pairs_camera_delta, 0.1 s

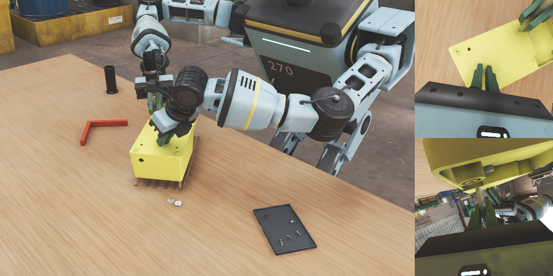R -145 -80 1127, 9 73 -68, 100 -9 4, 11. L -112 5 1038, -36 56 75, 71 -35 61, 8. Base. Camera 656, 0 -86 -51

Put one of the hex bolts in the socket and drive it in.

R: position x=+0 y=+0 z=+1 rotation rx=+0.5 ry=-5.2 rz=-3.0 grip=-11 | L: position x=+0 y=+11 z=+7 rotation rx=-0.3 ry=+0.4 rz=-0.8 grip=+1 | base forward=+0 left=+0 turn_left=+0.0
